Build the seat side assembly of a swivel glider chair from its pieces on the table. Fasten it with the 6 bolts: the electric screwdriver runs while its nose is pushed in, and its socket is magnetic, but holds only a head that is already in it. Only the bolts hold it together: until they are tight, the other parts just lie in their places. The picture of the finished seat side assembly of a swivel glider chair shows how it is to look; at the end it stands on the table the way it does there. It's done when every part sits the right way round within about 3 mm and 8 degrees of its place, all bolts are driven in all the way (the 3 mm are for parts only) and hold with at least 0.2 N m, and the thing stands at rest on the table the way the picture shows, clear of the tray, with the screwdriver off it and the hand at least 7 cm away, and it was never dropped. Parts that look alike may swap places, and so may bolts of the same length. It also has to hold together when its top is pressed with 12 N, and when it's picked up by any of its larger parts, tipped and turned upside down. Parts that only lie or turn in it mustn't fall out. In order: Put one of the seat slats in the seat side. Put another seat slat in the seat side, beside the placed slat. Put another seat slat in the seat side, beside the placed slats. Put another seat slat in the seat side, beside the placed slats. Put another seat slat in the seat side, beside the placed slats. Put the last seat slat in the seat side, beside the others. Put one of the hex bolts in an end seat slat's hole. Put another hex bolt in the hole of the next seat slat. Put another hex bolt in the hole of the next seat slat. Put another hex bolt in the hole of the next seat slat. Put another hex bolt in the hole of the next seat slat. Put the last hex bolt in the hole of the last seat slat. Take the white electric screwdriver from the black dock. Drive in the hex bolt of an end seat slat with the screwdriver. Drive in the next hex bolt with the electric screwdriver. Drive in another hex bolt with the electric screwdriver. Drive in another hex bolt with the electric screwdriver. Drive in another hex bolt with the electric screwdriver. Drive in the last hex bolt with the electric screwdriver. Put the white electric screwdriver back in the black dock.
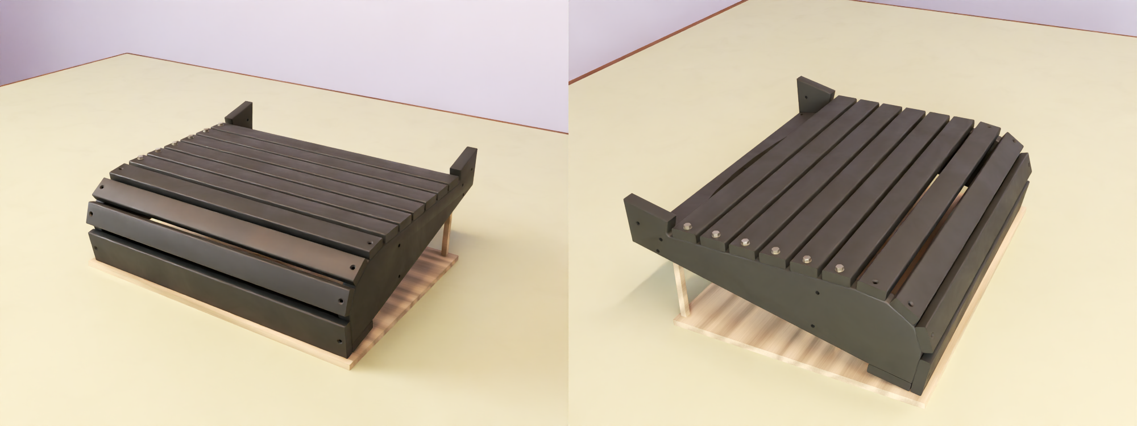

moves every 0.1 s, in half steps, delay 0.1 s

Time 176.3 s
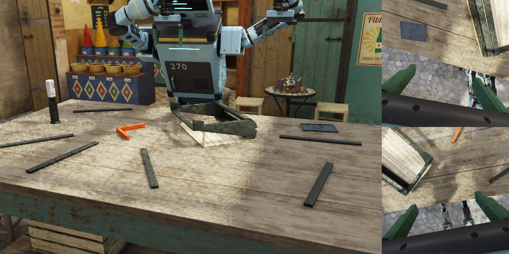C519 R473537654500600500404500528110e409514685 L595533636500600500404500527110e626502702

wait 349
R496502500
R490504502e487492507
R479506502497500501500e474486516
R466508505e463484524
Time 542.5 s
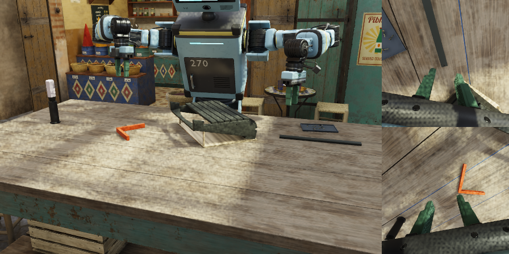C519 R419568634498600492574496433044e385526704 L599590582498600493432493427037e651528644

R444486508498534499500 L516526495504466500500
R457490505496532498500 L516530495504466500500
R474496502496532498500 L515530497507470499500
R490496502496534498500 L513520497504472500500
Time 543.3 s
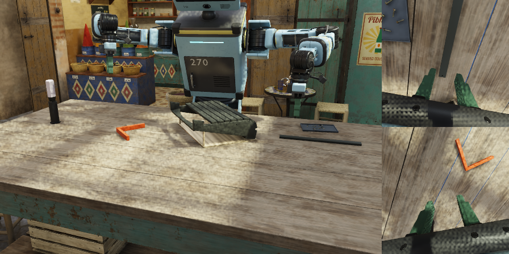C519 R407565636497599489530490405044e383527712 L605600581500600500468500405037e650530642

R501500498497532496500 L500502500
R501500498496532498500 L500500500500500500500
R502500501496532498500
R502500501497532496500e500494504
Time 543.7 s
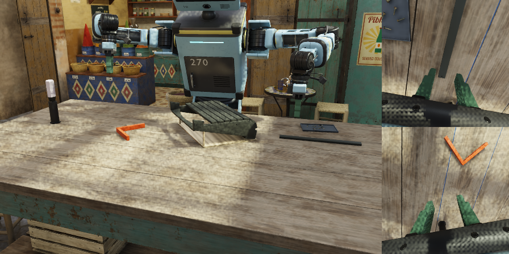C519 R407565636496599487505487401044e383527713 L605601581500600500470500404037e650530642

R500500500497532496500
R499500497496534495500
R501502498496534495500
R500498500496532495500
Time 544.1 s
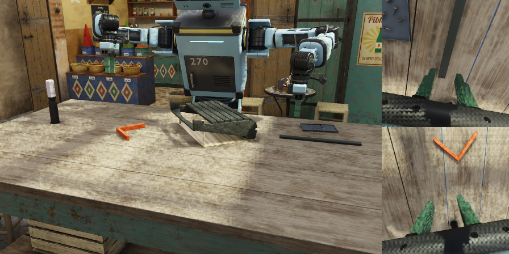C519 R407565636496599485479485403044e382526714 L605601581500600500470500404037e650529642

R500498500497532496500
R500500500498534495500
R500500500496534494500
R498500499496532495500
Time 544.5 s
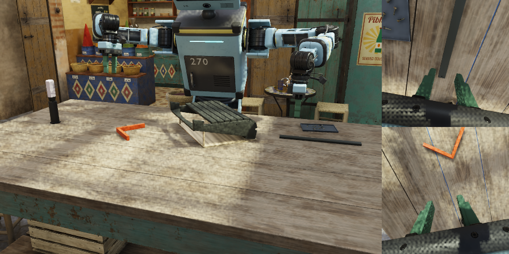C519 R408565636495599484455484412044e382527714 L605601581500600500470500405037e650529642

R500500500496532495500
R500500500496534495500
R500500500496534494500e500494504
R500500500496532494500
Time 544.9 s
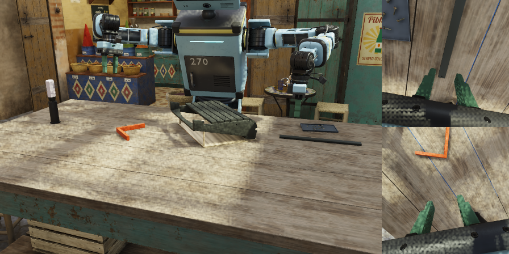C519 R407565636495598482433483428044e382527715 L605601581500600500470500404037e650529642

R498500499496532495500
R499502497496532495500
R501498498496532494500
R500498500496534494500
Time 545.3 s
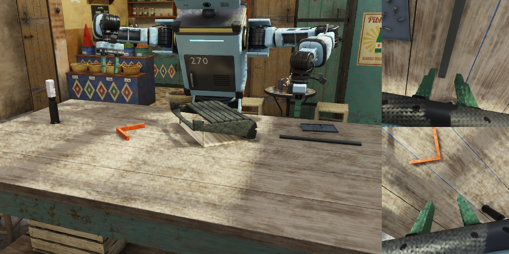C519 R407565635494598480417484447044e382527716 L605601581500600500470500405037e650528642

R500500500496534494500
R501500498496532494500
R501500498495532493500
R500500500495532493500
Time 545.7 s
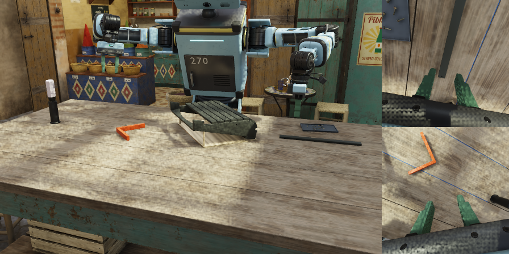C519 R407565635494598479405487470044e382527716 L605601581500600500470500405037e650528642

R499500502496532494500
R500500500496532494500
R500500500495532493500
R500500500495534493500
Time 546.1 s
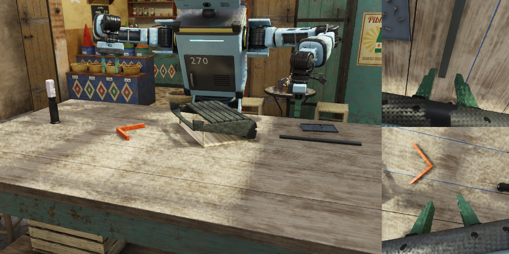C519 R407565635493597477400492495044e382528717 L605601581500600500470500405037e650528642

R500500500496532494500e500494504
R500500500496528494500 Le500508500
R499502497496522494500
R498502499498518495500e499498502
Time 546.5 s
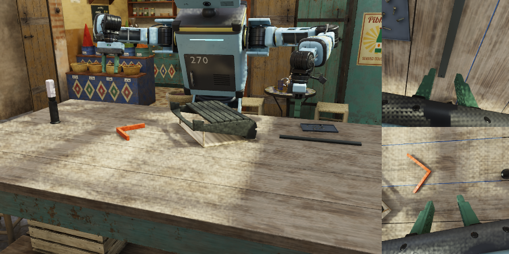C519 R407565635493597476402497518044e382527718 L605601581500600500470500405037e650528642

R500496500499512497500
R500500500498506499500
R501500498500504500500
R500498500500502500500
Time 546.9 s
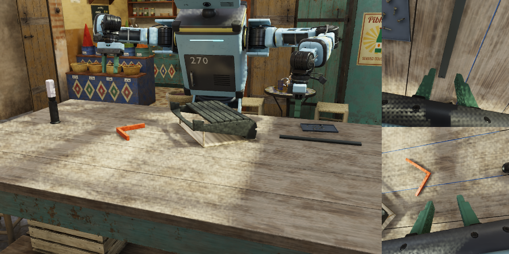C519 R407565635493596475404500526044e382527718 L605601581500600500470500404037e650529642

hold
hold
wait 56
L500506500
L499512497
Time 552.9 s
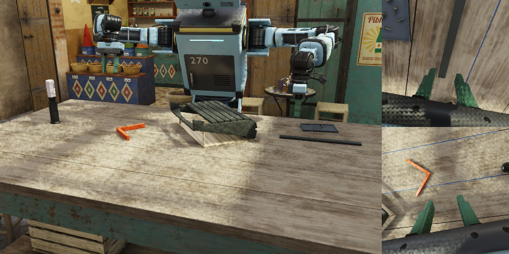C519 R407565635493597475404500527044e382527718 L605601581500600500470500405037e650529642

L501524498
L501534498
L501542498
L501544498
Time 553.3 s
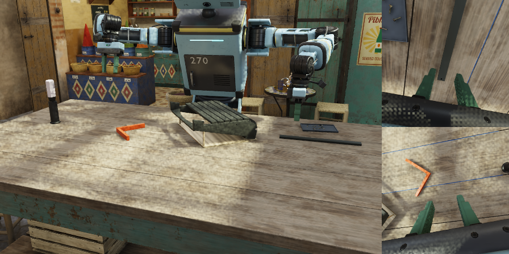C519 R407565635493597475404500527044e382527718 L605606581500600500470500405037e649531641

L500542500
L500536500
L500526500
L500516500
